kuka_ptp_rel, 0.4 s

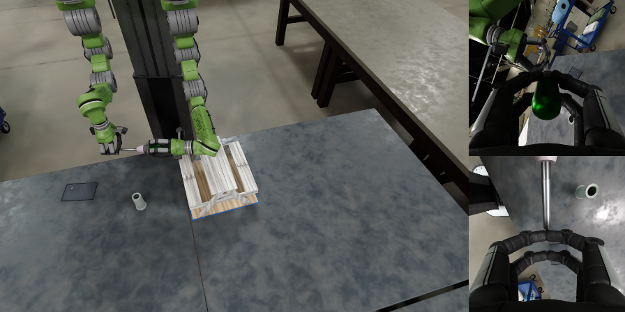R joints -15 -19 70 66 105 165 120, 455 -96 1001, 0 0 -100, 100 0 0, 0, tips 18 -6 130, 18 4 129, -18 6 130, -18 -6 131. L joints 16 -12 46 50 135 -134 -22, 457 57 1014, 1 -100 -5, -42 4 -91, 9, tips 19 12 143, 18 -13 143, -18 -12 143, -18 13 143. Torso joints 791. Base. Camera 1208 404 1909, -62 1 -78, 0 100 0

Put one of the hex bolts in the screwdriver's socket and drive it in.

R: GRIP(0.5)
R: SET_thumb({thumb_x 0.0, thumb_y 1.2, thumb_z -0.1})
R: SET_index({index_x 0.0, index_y -2.0, index_z -1.9})
R: SET_middle({middle_x 0.0, middle_y -2.0, middle_z -1.0})
R: SET_ring({ring_x 0.0, ring_y 1.1, ring_z -1.0})
L: PTP_REL {A1 0.13, A2 -1.08, A3 2.67, A4 -2.16, A5 -0.50, A6 -0.10, A7 15.19}
L: GRIP(0.0)
